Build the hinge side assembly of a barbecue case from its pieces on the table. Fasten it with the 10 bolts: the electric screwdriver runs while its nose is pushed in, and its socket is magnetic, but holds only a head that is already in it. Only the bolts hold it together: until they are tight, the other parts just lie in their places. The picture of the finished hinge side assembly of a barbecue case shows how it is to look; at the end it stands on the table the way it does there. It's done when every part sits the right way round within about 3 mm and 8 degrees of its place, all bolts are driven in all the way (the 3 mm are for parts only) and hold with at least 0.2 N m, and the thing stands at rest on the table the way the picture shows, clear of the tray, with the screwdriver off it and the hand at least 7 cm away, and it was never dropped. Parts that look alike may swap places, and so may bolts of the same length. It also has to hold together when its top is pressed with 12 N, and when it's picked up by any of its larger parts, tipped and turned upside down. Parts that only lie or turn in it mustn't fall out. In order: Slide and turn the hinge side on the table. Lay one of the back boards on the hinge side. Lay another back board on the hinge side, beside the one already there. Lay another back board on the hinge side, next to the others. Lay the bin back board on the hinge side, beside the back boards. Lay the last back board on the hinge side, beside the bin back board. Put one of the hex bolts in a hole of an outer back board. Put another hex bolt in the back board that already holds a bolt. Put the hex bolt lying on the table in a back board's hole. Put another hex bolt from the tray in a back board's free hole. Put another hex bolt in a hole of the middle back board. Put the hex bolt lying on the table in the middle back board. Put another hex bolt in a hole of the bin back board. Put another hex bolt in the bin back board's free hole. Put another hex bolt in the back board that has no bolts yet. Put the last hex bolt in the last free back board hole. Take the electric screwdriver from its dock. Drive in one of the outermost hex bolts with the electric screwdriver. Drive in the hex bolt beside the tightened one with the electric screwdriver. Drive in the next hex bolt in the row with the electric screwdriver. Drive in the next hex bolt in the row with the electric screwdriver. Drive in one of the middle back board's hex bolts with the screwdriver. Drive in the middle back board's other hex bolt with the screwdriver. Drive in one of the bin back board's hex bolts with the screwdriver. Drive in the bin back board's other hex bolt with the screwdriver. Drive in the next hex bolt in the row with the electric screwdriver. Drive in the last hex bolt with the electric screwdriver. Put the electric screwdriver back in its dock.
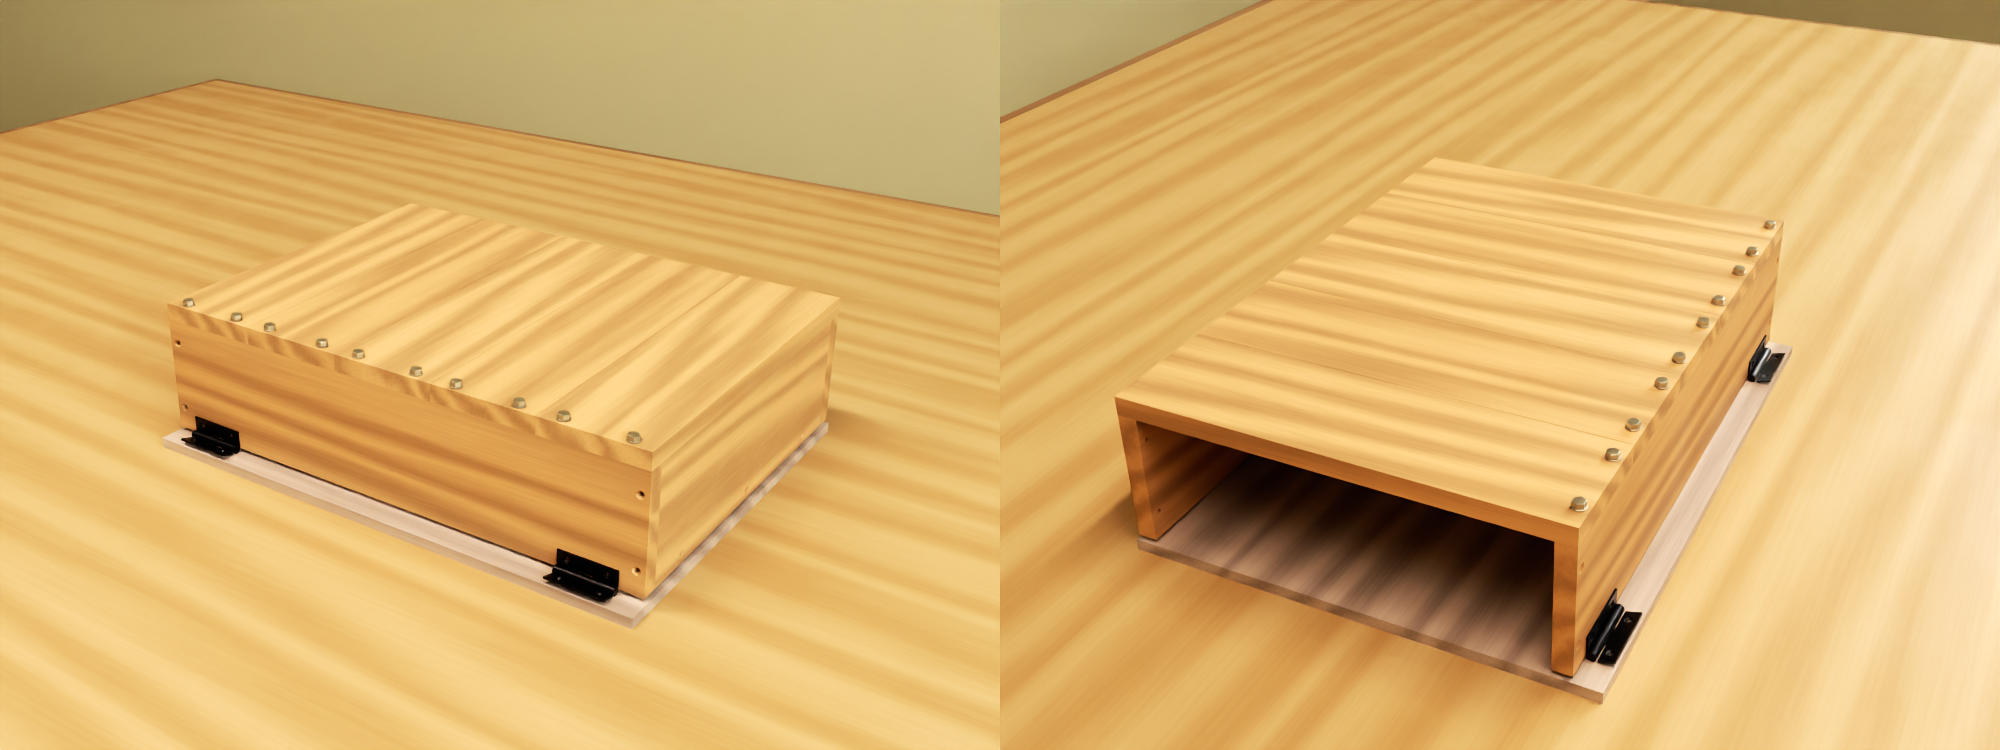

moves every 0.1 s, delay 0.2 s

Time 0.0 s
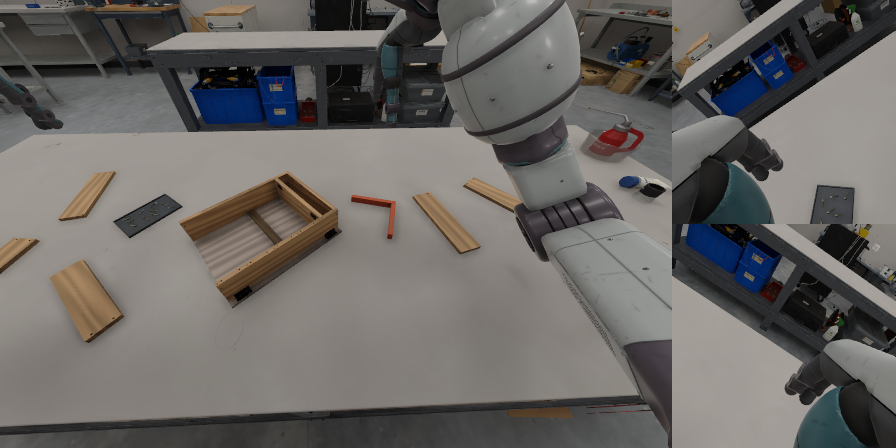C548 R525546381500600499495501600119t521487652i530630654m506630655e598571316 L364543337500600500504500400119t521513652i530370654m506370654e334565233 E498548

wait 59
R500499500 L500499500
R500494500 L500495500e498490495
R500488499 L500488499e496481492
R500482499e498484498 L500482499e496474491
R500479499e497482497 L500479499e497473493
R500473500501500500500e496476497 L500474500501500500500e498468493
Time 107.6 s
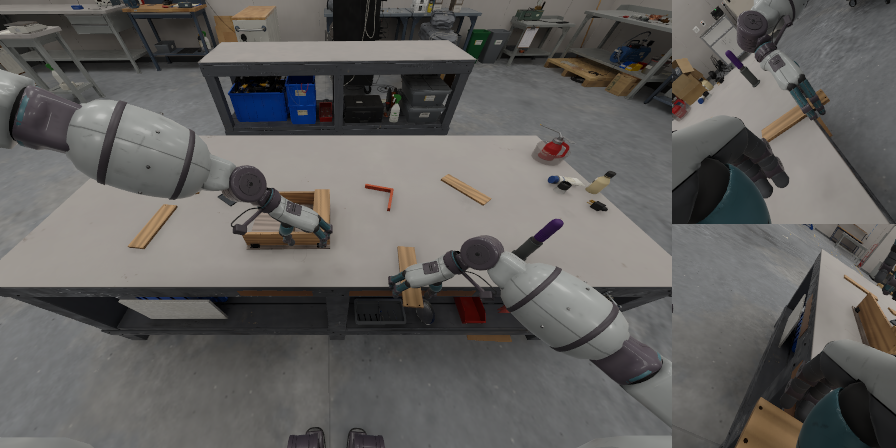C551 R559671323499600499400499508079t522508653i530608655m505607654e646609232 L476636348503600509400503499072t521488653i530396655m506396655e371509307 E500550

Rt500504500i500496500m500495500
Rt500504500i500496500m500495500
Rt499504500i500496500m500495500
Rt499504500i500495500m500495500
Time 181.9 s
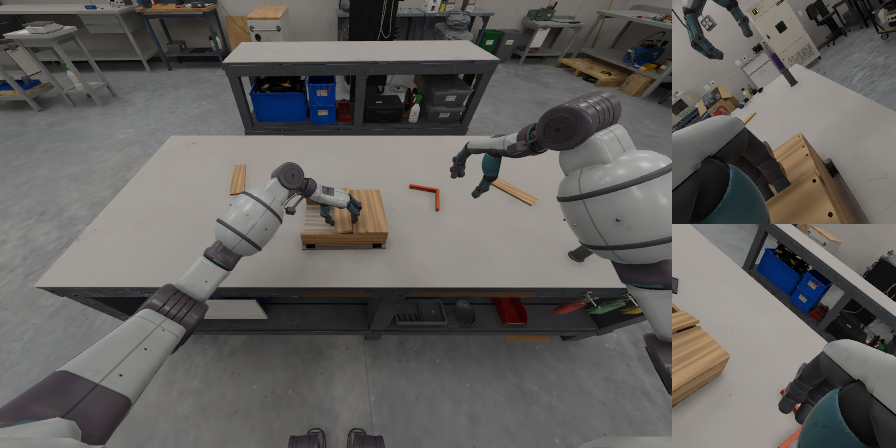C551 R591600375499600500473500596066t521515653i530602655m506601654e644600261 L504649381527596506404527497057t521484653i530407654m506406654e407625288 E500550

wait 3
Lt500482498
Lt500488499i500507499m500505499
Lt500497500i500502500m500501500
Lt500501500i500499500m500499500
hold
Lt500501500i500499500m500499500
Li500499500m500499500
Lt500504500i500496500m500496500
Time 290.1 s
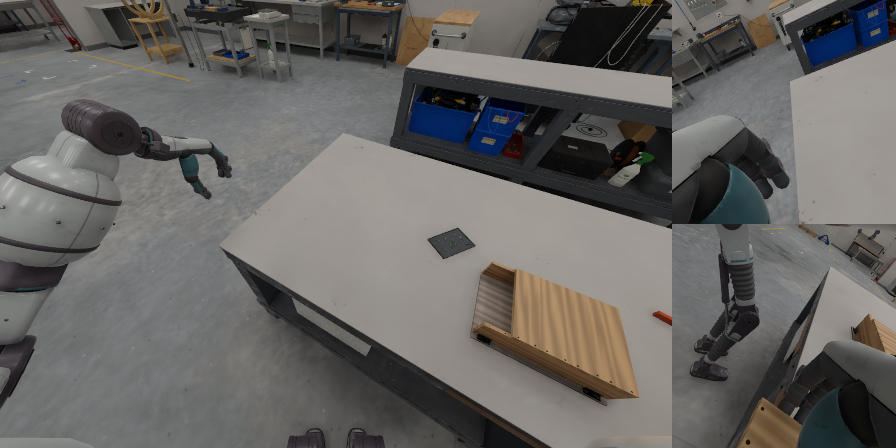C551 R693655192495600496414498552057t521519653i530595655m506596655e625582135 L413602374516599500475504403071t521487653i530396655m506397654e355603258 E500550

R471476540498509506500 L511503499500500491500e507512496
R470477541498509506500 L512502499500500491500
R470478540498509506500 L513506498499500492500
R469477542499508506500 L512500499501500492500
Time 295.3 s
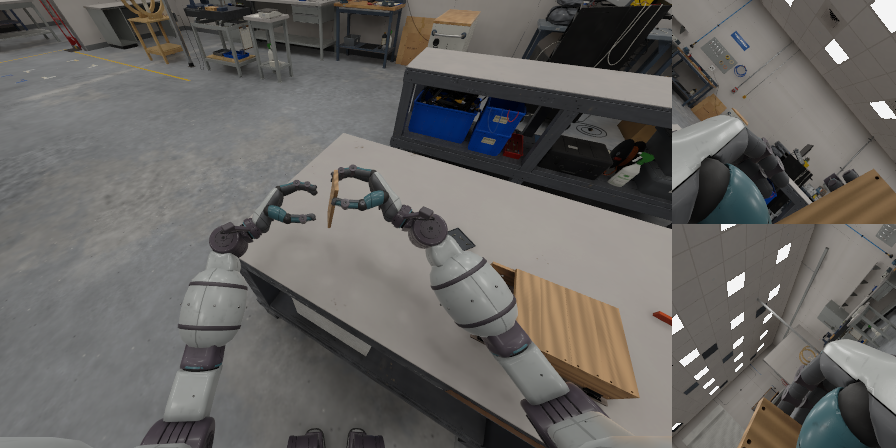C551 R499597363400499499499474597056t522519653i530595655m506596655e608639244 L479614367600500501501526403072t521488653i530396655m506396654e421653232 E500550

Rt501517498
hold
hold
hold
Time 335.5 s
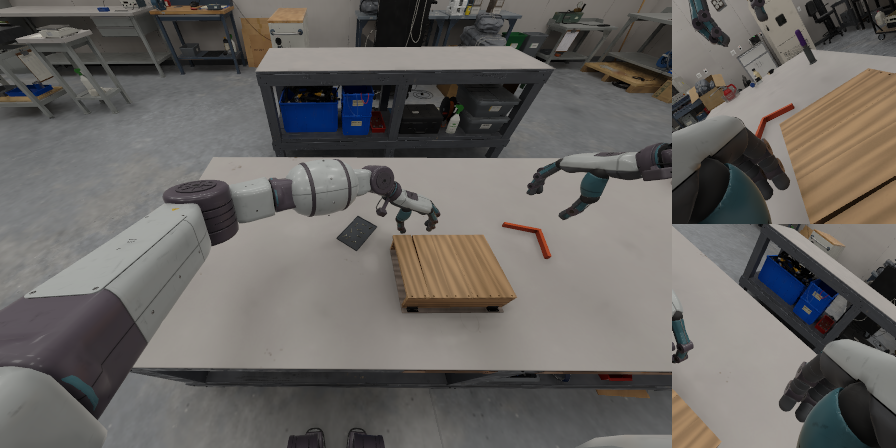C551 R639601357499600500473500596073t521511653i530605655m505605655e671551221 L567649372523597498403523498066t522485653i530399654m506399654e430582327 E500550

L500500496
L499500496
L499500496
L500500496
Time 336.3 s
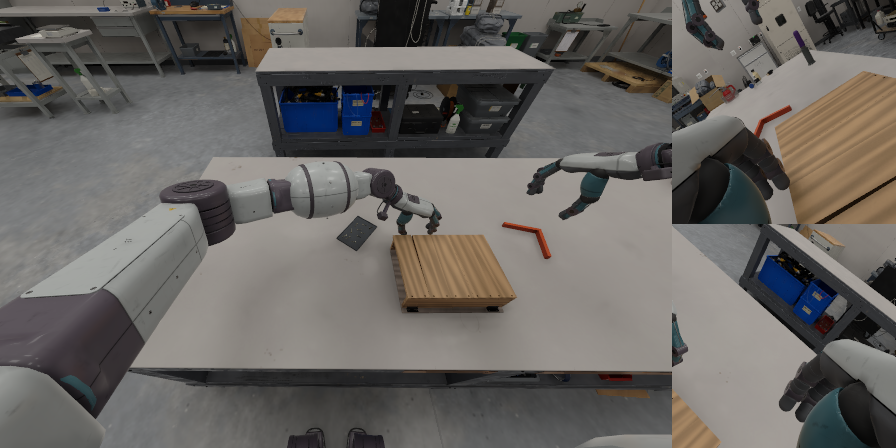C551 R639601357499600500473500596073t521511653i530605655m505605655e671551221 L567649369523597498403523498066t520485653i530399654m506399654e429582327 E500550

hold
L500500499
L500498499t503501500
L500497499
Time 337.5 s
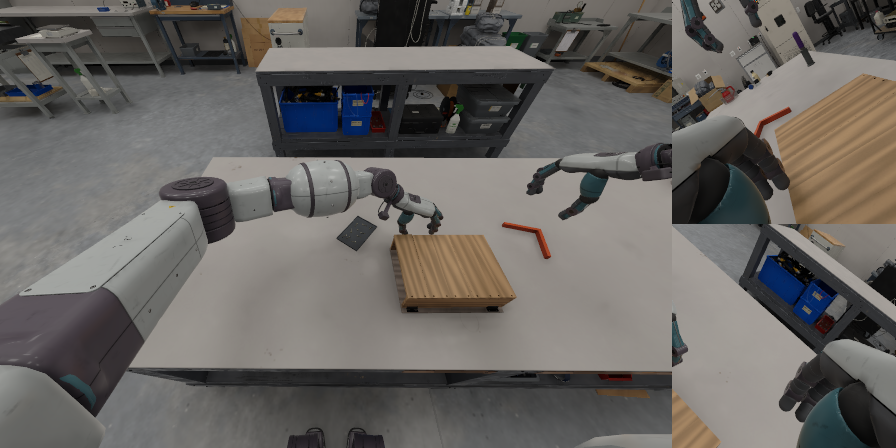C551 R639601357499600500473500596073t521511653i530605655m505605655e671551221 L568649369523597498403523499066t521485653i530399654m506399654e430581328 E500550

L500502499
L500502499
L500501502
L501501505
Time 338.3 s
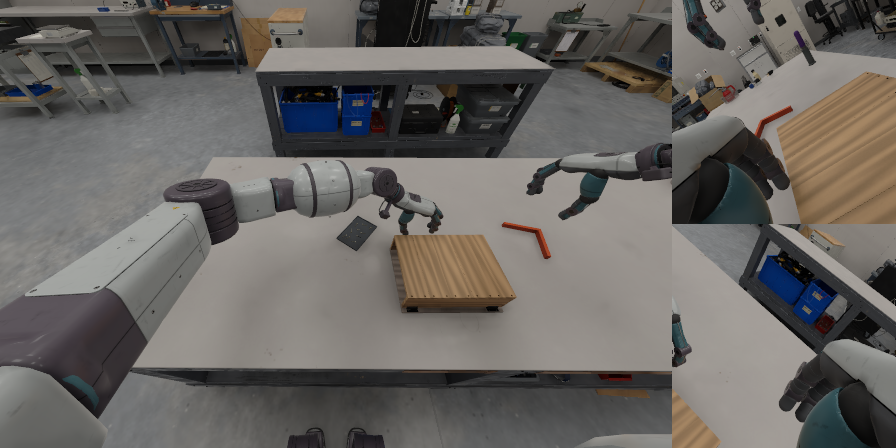C551 R639601357499600500473500596073t521511653i530605655m505605655e670551221 L569648371523597498403523499066t525485654i530399654m506399654e431581328 E500550

L493484481
L489491469
L486496461
L484496460e473489498
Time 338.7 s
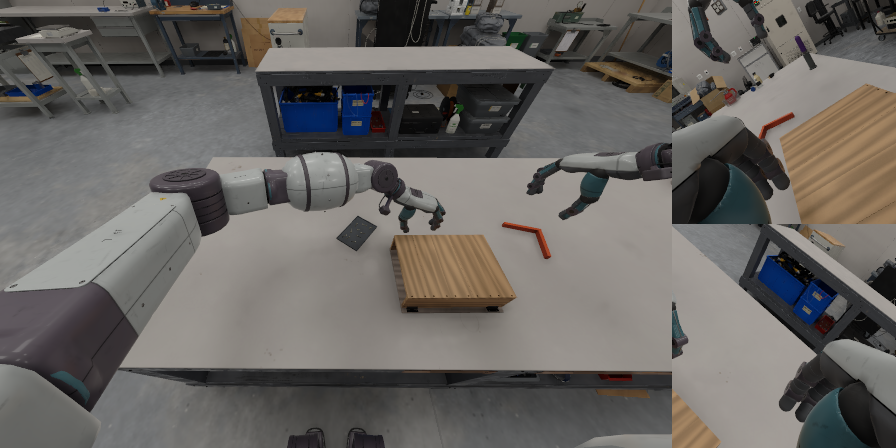C551 R639601357499600500473500596073t521511653i530605655m505605655e670551221 L566642364523597498403523498066t522485653i530399654m506399654e424576329 E500550

L485495461
L486496461
L487498463
L488497469e484495496
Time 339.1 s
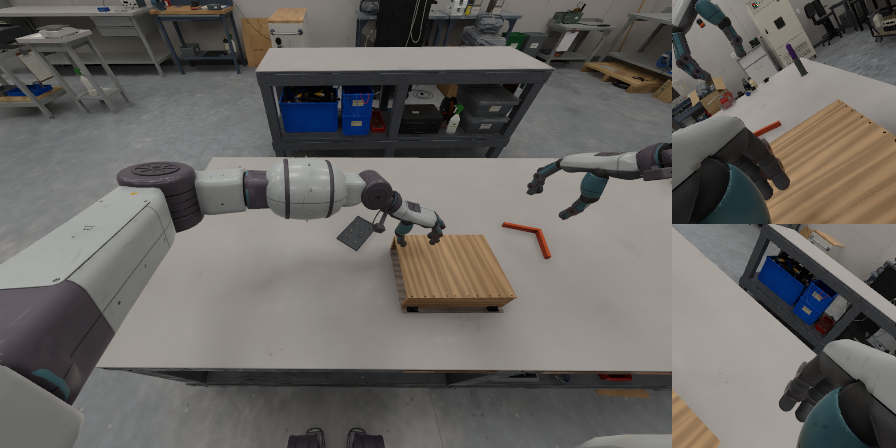C551 R639601357499600500473500596073t521511653i530605655m505605655e671551221 L560640348523597499403523498066t522485653i530399654m506399654e414572328 E500550

L492498480
L497499492
L500501498
hold
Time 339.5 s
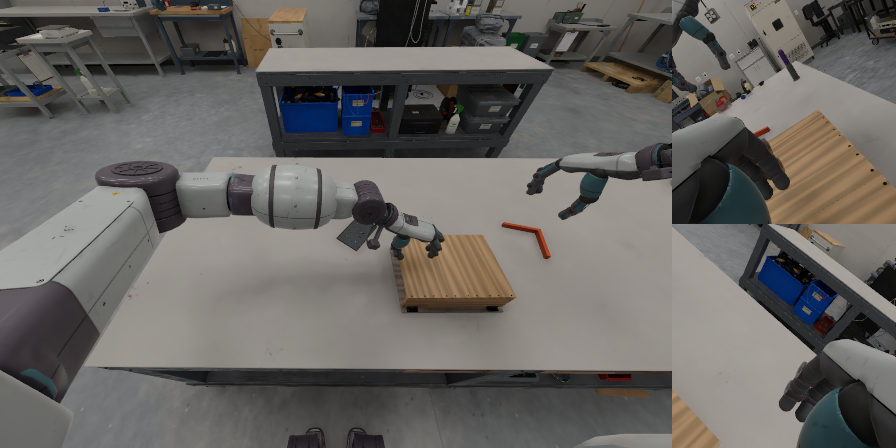C550 R639601357499600500473500596073t521511653i530605655m505605655e671551221 L557640340523597498403523498066t522485653i530399654m506399654e409571327 E500550

hold
hold
hold
hold
hold
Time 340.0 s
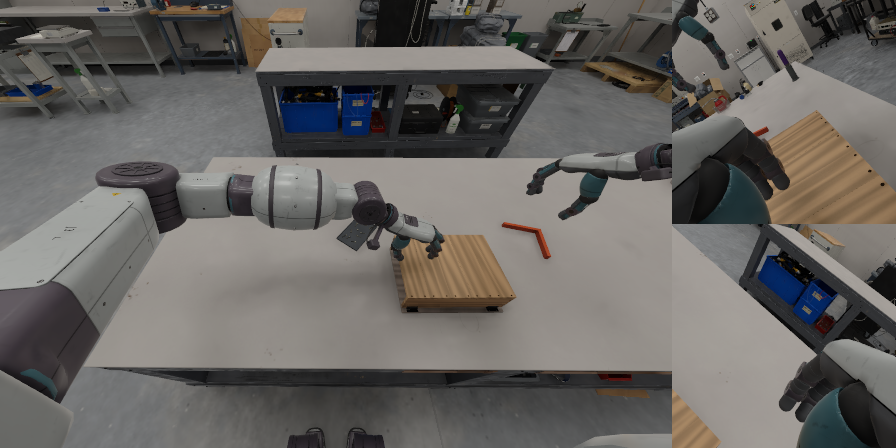C551 R639601357499600500473500596073t521511653i530605655m505605655e671551221 L557640339523597498403523498066t522485653i530399654m506399654e409571326 E500550

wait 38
Lt499502501i499497501m500503499
Lt499510502i497488502m501520490
Lt499519501i494481501m501539470
Lt500522499i493481499m502541451
Lt501519497i495484496m504526452
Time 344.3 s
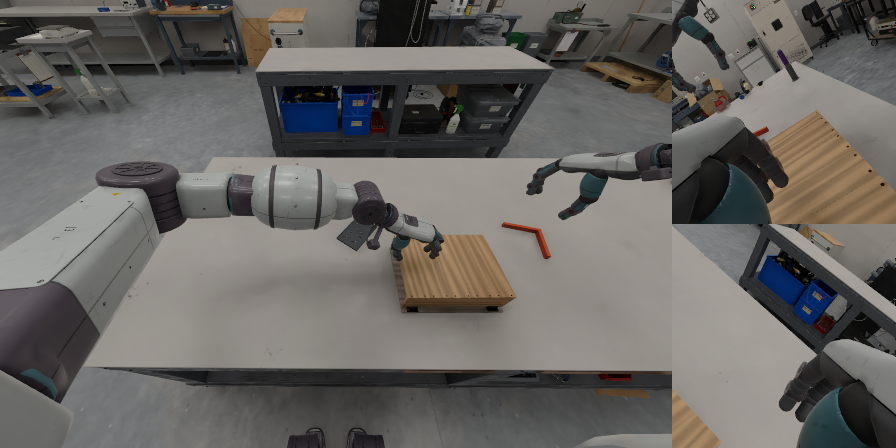C551 R639601357499600500473500596073t521511653i530605655m505605655e671551221 L557640339523597498403523498071t521495655i527387656m505420643e409571326 E500550

Lm503509470
Lm500503491
Lm500500496
hold
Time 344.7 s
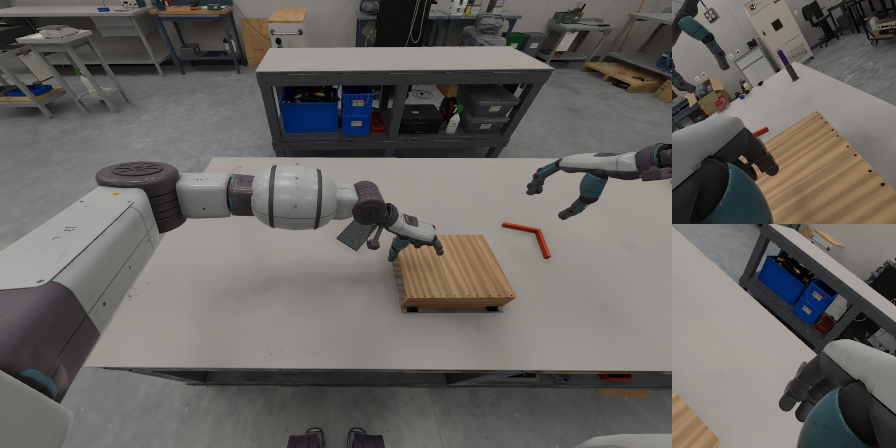C551 R639601357499600500473500596073t521511653i530605655m505605655e671551221 L557640339523597498403523498084t522513652i522372653m509446596e409571326 E500550

Lt499494502i499507502
Lt499490502i499512502m500500499
Lt500487501i500514502
Lt500488500i500513500
Lt500491499i500511500
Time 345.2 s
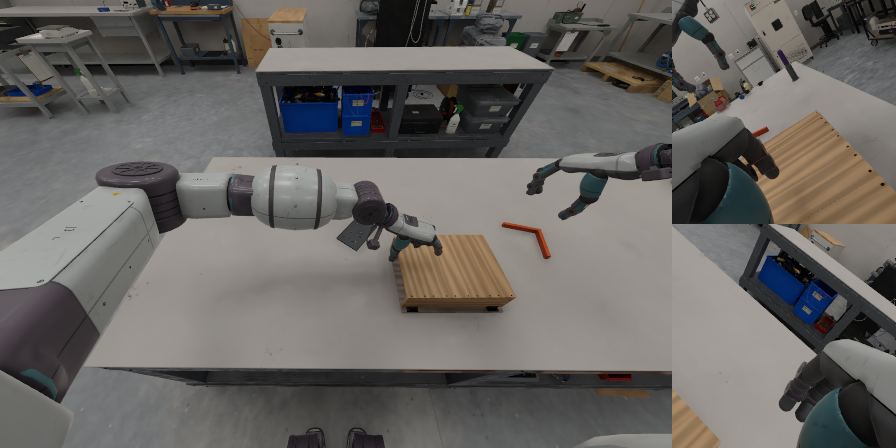C551 R639601357499600500473500596073t521511653i530605655m505605655e671551221 L557640339523597498403523498070t521504654i521382655m509446593e409571326 E500550

Lt500491500i500511499
Lt500491500i500510493
Lt501490497i502510487
Lt501489490i503510483
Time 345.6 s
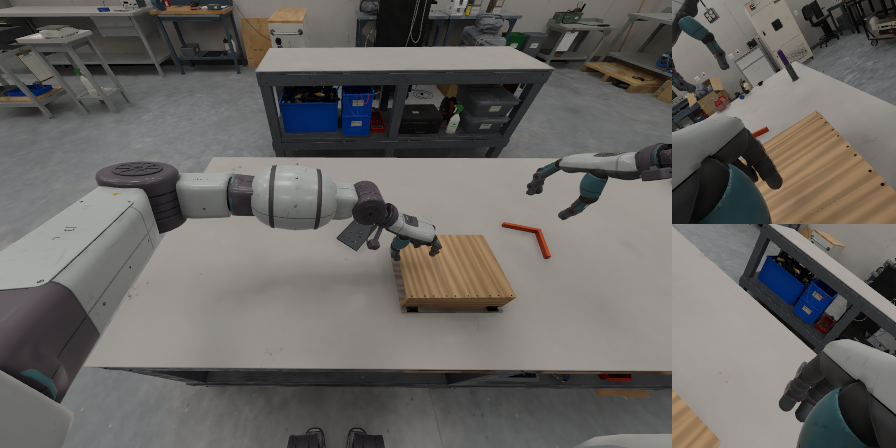C551 R639601357499600500473500596073t521511653i530605655m505605655e671551221 L557640339523597498403523498051t521493653i522397653m509446593e409571326 E500550

Lt502489484i503509487
Lt502491483i501504493
Lt501495490i500503498
Lt500495495i500502500
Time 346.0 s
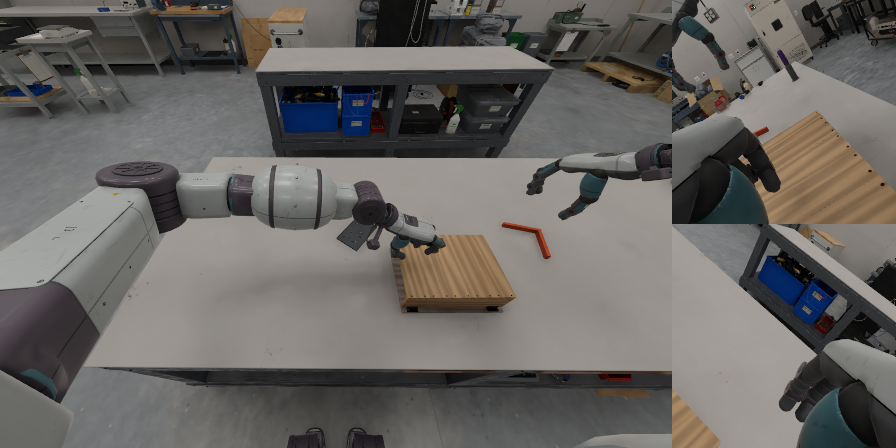C551 R639601357499600500473500596073t521511653i530605655m505605655e671551221 L557640339523597498403523498030t524478638i525409635m509446593e409571326 E500550

hold
hold
hold
Lt500501501i500502499m500500499
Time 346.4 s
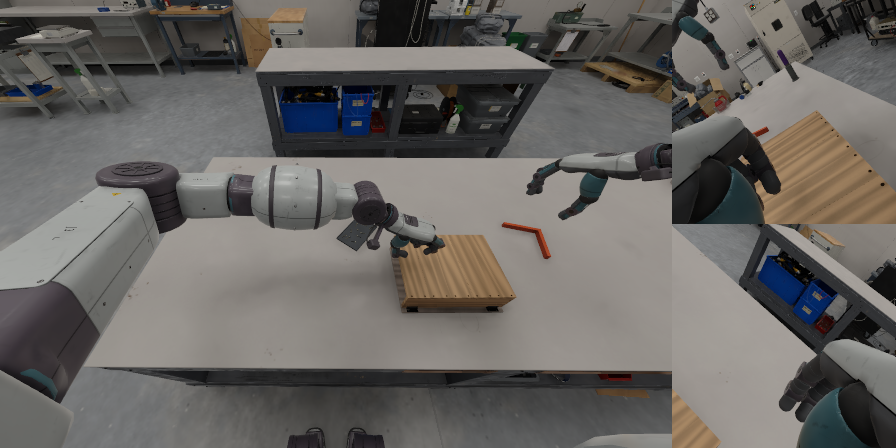C551 R639601357499600500473500596073t521511653i530605655m505605655e671551221 L557640339523597498403523498025t524474634i525412635m509446593e409571326 E500550

Lt500499500i500500499
Li500499500
Li500499500
Li500500501m500500501
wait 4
Rt502504500i500492499m500498499
Rt510518499i501465485m501478492
Rt516537493i500447456m502456470
Rt518553483i500459435m502451443
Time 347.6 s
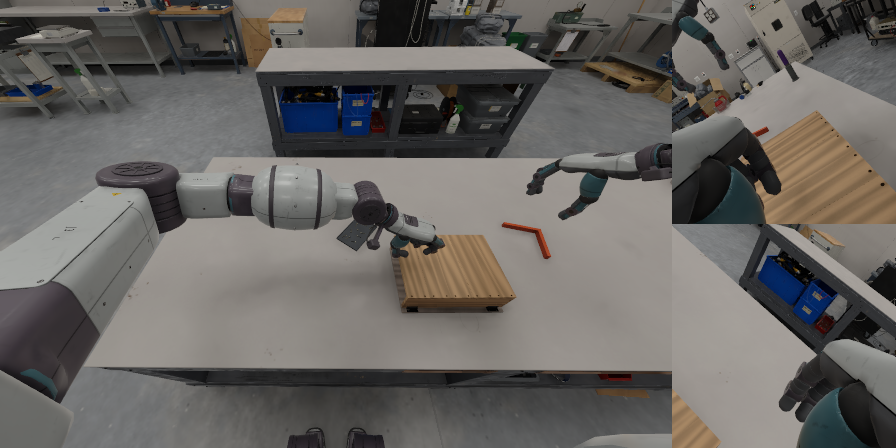C551 R639601357499600500473500596059t524516653i530592652m506599653e671551221 L557640339523597498403523498023t524472633i525412635m509446593e409571326 E500550

Rt513549477i499483443m499466440
Rt510533480i500499472m500488457
Rt505513490i499499491m501498485
Rt502508492i500500497m500501493
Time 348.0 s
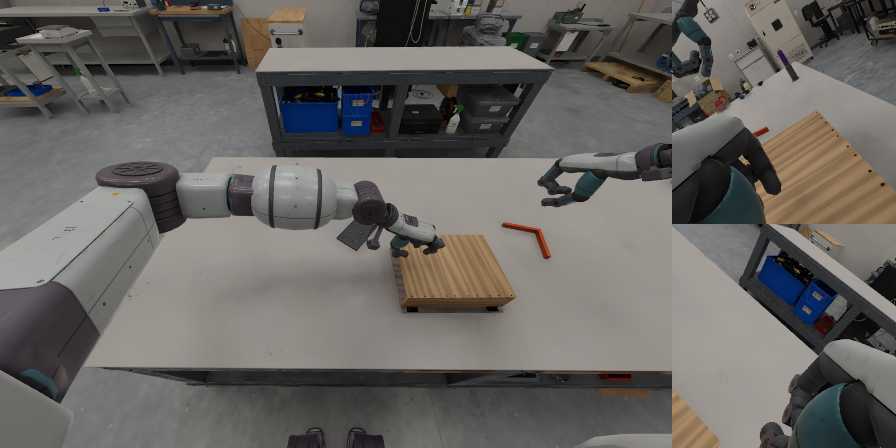C551 R639601357499600500473500596000t542568636i530551587m507549593e671551221 L557640339523597498403523498023t524472633i525412635m509446593e409571326 E500550

Rt502505496m500501496
Rt501505497i500500497
Rt501503498i500500498
Rt500504497i500500498
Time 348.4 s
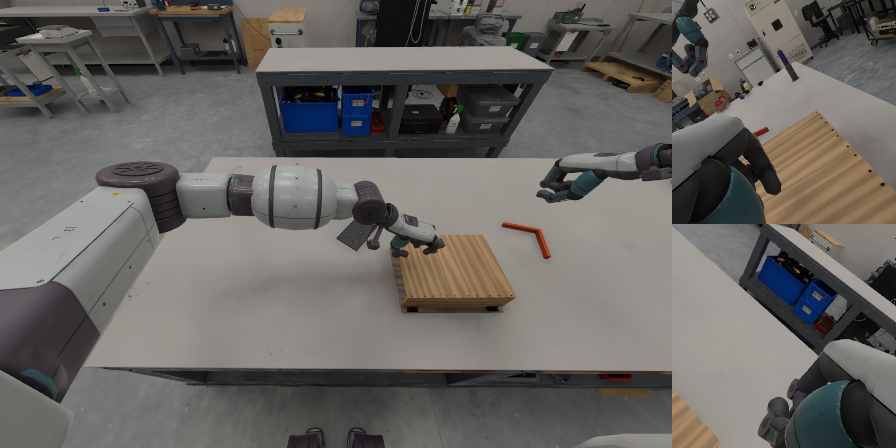C551 R639601357499600500473500596000t546575629i530552583m507550581e671551221 L557640339523597498403523498023t524472633i525412635m509446593e409571326 E500550

Rt500504497i500500498
R499501500500499500500 L500500501t500499500i500501500
R498502499501497500500 L499500503500501501500t501497499i501503499m500500498
R496504497502493500500 L497500507500502501500t501494498i501506498m500501496
R494507495503488500500 L494500511500503501500t501491498i501508497
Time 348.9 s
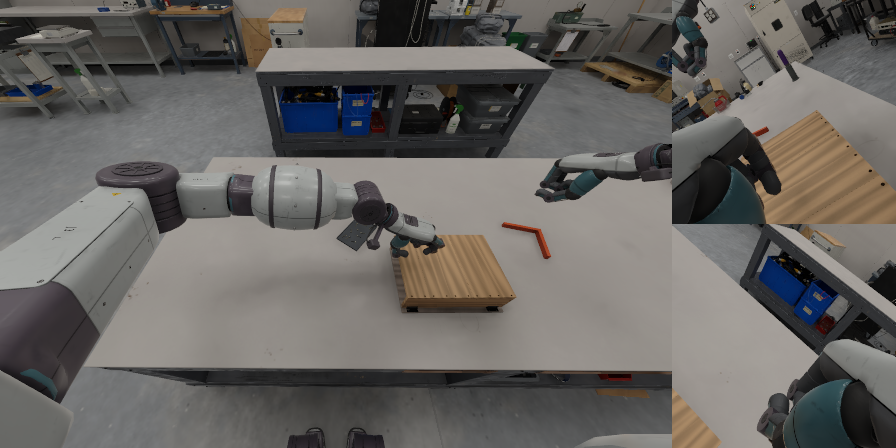C551 R639601357499600500471499596000t547577628i530553581m507550580e671551221 L557640340522597498403522499022t524472633i525413635m509446593e409571327 E500550

R491509494503484500500 L492501515500504501500m500500496
R490511494504481500500 L491502517501504501500t501493499i501506499m500500496
R489511494504481500500 L491502517501504501500t500497499i500503500m500500496
R490512493504481500500 L491502518500504502500t500496499i501504500m500500496
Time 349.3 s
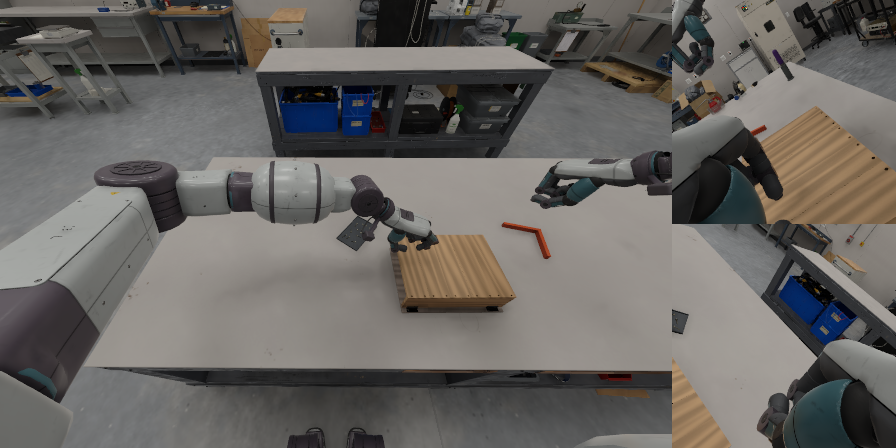C550 R635605355499600505452495588000t547577628i530553581m507550580e670556220 L554640345521598497402521504009t525463631i526421632m509446588e409571326 E500550

R490511493504481500500 L492502518500505502500m500500496e503501501
R490513493504480500500 L492504518501505502500t500495499i501505499m500500496
R490512494504480500500e500501504 L491505518501505502500t500496500i500504500m500500496
R490512494504481500500 L491504518500505502500t500495499i500505499m500500496
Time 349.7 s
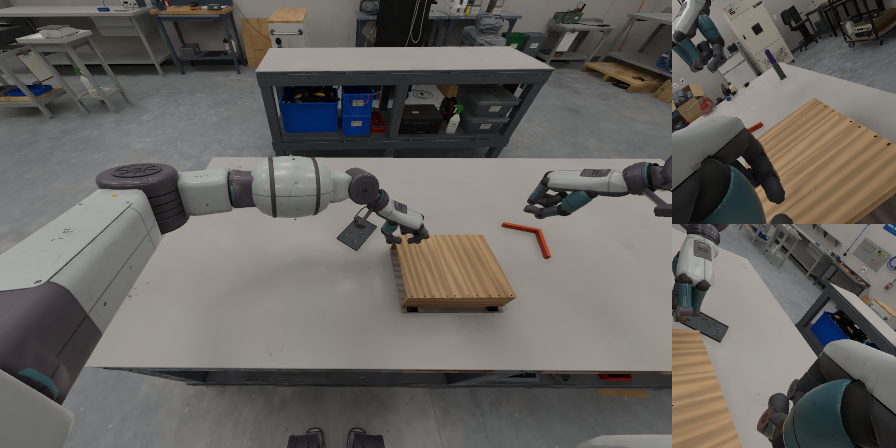C550 R631609352497599511430490571000t547577628i530553581m507550580e669559219 L550641352519598497402519511002t525458630i527425632m509446583e409572326 E500550

R489511494504481500500 L490505518500505501500t500497500i500503500m500499497
R489511493504481500500 L491505518501504501500t500496500i500504500
R490511493503481500500 L490505518501504502500i500502501m500498499
R491512494503481500500 L491505518501505502500t500496500i500503500e507499502
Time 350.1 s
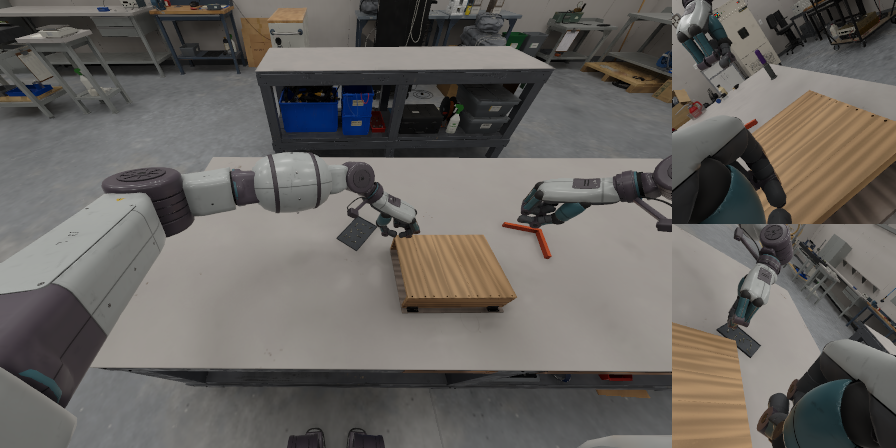C551 R626613350494598517414487548000t547577628i530553581m507550580e669560221 L546643359517598496403517517000t525454630i528430632m509445579e411574326 E500550

R491511494504480500500 L491505519501505502500t499503503i499497503m500500505
R490512493504480500500 L492506518501504502500t499504503i499496503m500501513
R489513493504481500500 L492507517500504502500
R489512494503481500500 L491507517501505502500m500501509
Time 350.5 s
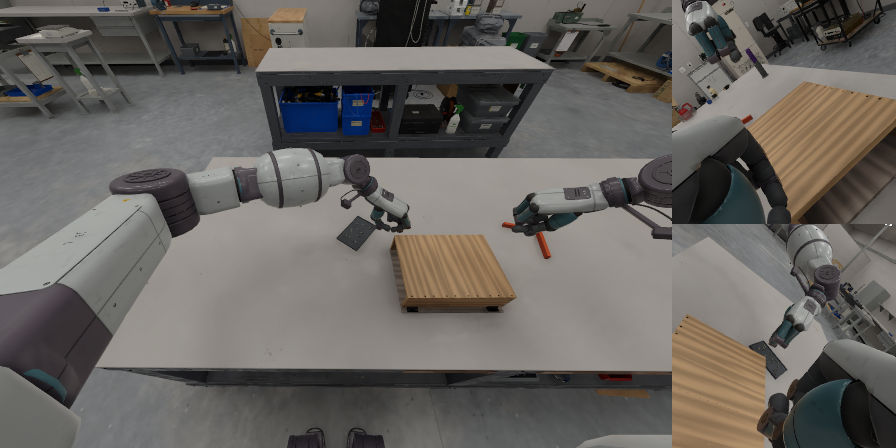C551 R622618347489597520404485522000t547577628i530553581m507550580e668564224 L542645367514599496404515524000t524454632i527429635m509445583e413575326 E500550

R490511494503481500500 L490507518501505502500
R490511494504481500500 L491507519501504502500m500500502
R490512494504481500500 L491507519501504501500
R490513494504480499500 L491508518501505501500e512499503
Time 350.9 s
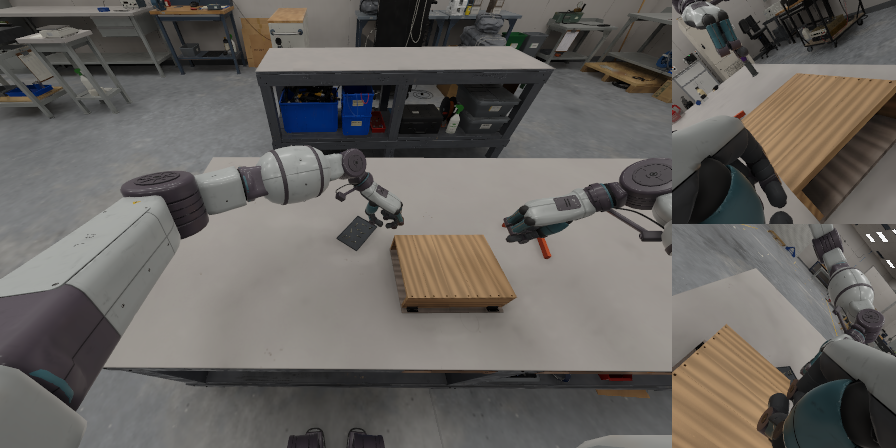C551 R618623345483596523401484495000t547577628i530553581m507550580e666572228 L538648374512599496405512530000t524455633i527428635m509446592e417577327 E500550

R490512494503480499500 L490508517501505502500
R490511494503481499500 L491508518501504502500
R490512494503481500500 L492509517500504502500
R491512494504481500500 L491509517500504502500
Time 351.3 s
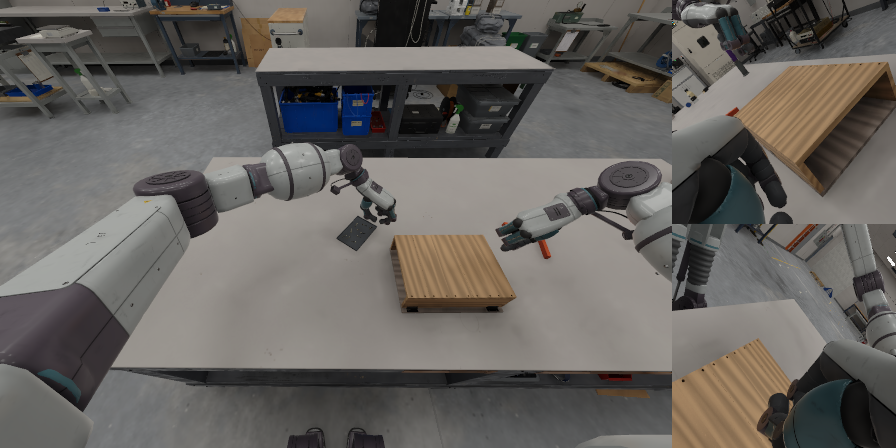C551 R613629342477595523408486464000t547577628i530553581m507550580e662580234 L534652382510599496408510537000t524456633i527428635m509446593e422577328 E500550

R490511495504481500500 L492507517501505502500
R490511494504481499500 L491509516501505502500
R490512494504481499500 L492509516501504502500
R490512494504480499500 L492510516501504502500
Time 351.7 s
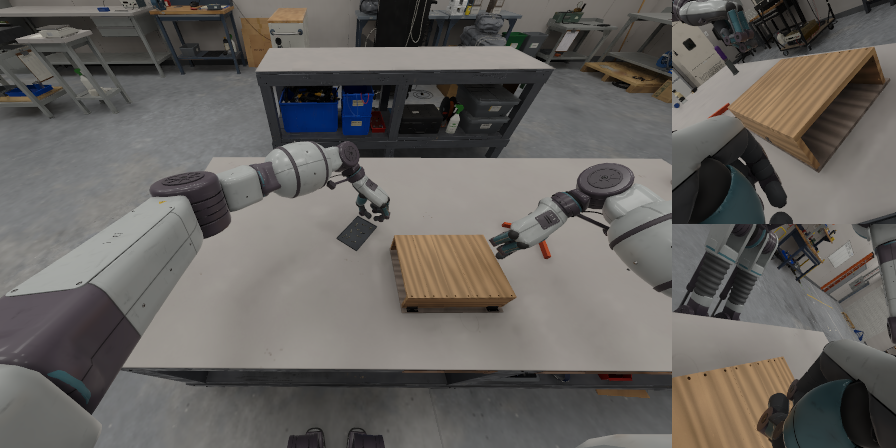C551 R609633340471593522419489442000t547577628i530553581m507550580e659585238 L531655388508600496410509543000t524456633i527428635m509446593e429578329 E500550

R490512495503480499500e494507513 L492510517501504502500
R490511495503481499500 L492510516501504502500
R491511495504482499500 L492511516501504502500
R490511494504482500500e497500510 L492510515501504502500
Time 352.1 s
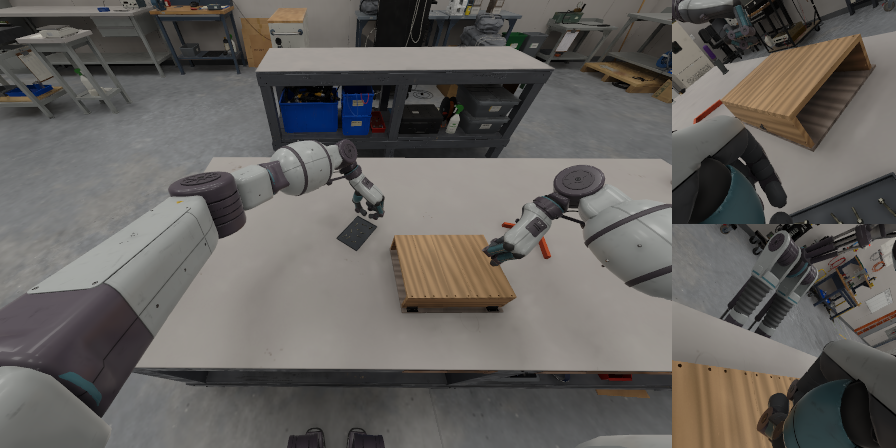C551 R605637337466592519438494422000t547577628i530553581m507550580e657588243 L527659395506600496412507548000t524456633i527428635m509446593e437579329 E500550

R491509495503484500500e500494510 L494509513501504502500
R494506497502488499500 L495506510
R496505498501492499500 L497505506501502501500
R498502499501496500500
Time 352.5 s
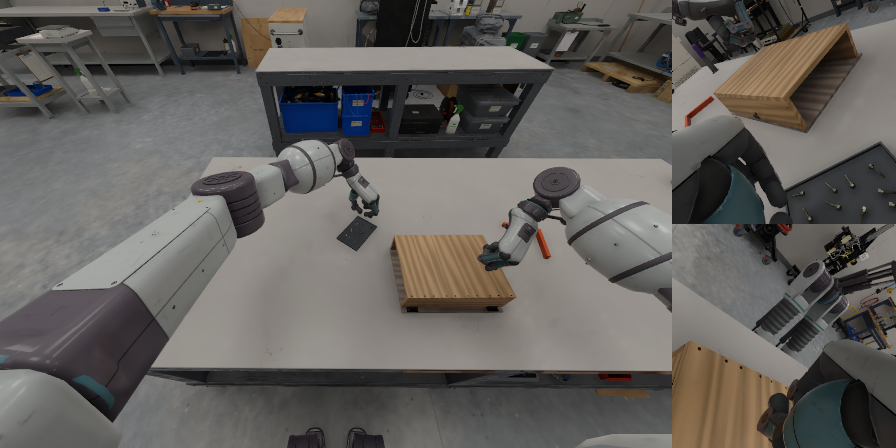C551 R601641335463591516457498410000t547577628i530553581m507550580e656588247 L524663401504600497415505552000t524456633i527428635m509446593e446579330 E500550

hold
hold
hold
hold
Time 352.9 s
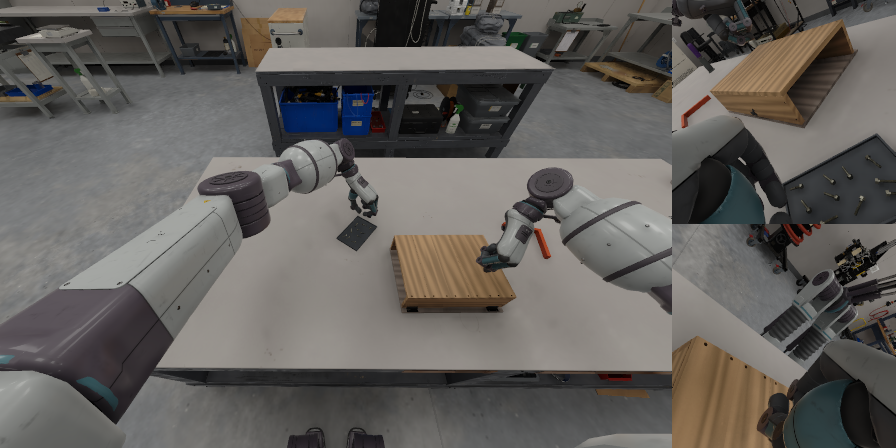C550 R601642335462591515460499408000t547577628i530553581m507550580e656589248 L524663401503600498415504553000t524456633i527428635m509446593e448579330 E500550

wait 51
L500501500
L498504497501500502500
L495508494502501503500
L491513489503502505500e481500500
L489517486504503506500
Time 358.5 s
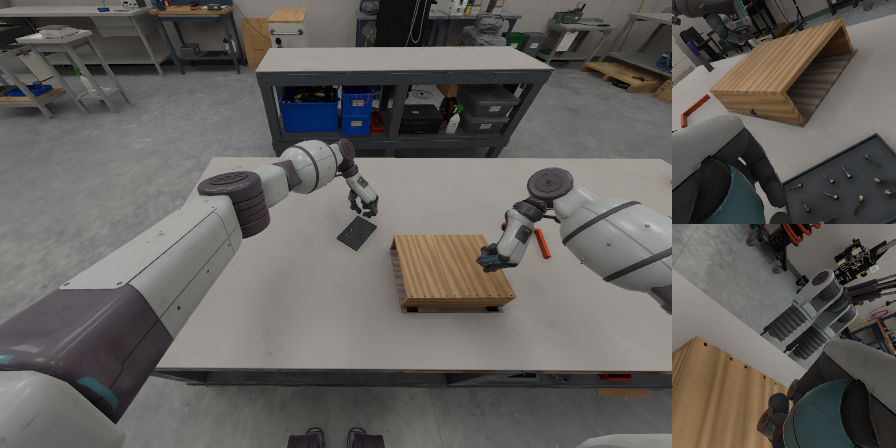C551 R601642335462591515460499408000t547577628i530553581m507550580e655589247 L523664401502600499415502553000t524456633i527428635m509446593e445579330 E500550

L491517489504502505500
L495515493503501503500
L497511497501501502500
L500508499
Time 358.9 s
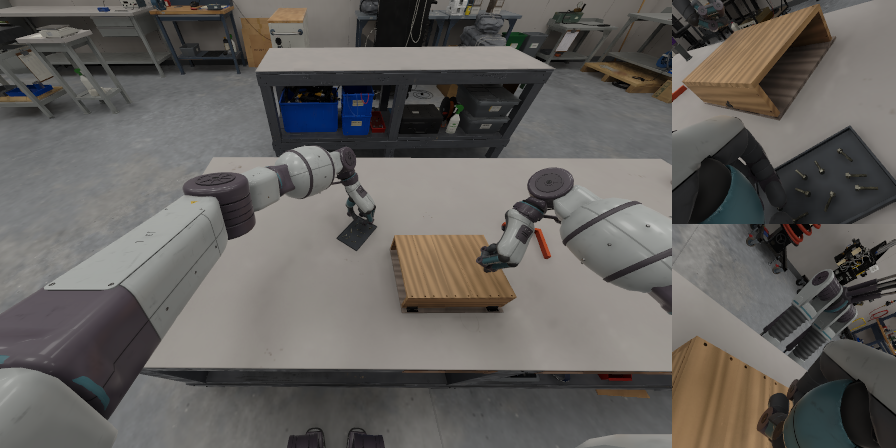C551 R601641335462591515460499408000t547577628i530553581m507550580e656589247 L520670396495600504417493556000t524456633i527428635m509446593e439580329 E500550

hold
L500502500
hold
hold
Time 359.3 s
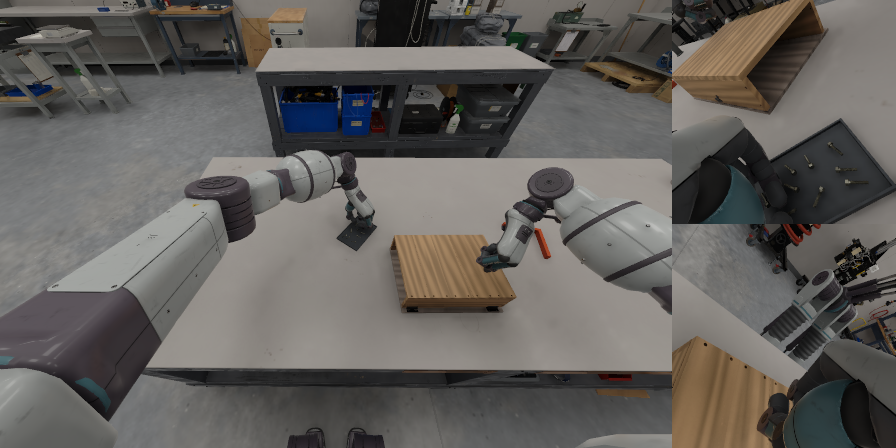C551 R601642335462591515460499408000t547577628i530553581m507550580e655589247 L519673396493600504418492556000t524456633i527428635m509446593e440581329 E500550

hold
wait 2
L500502500
L500503500
L500504500
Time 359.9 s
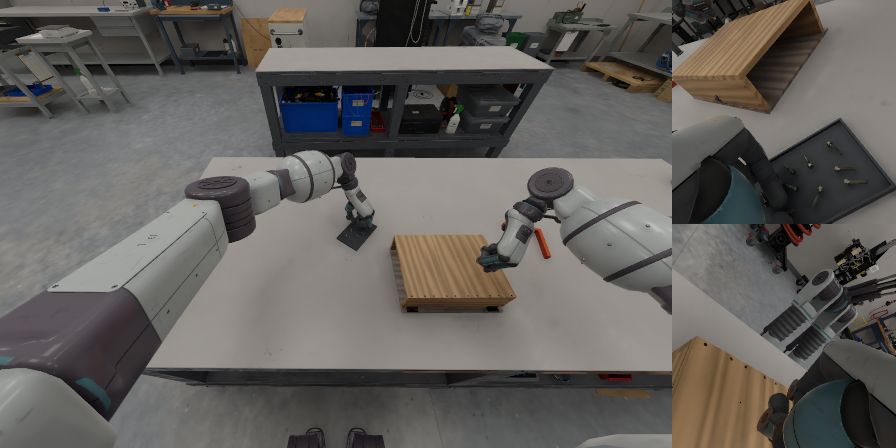C551 R601642335462591515460499408000t547577628i530553581m507550580e656589247 L519673396493600504418492556000t524456633i527428635m509446593e440581329 E500550

L500504501
L499505501
L500500500
L499500501
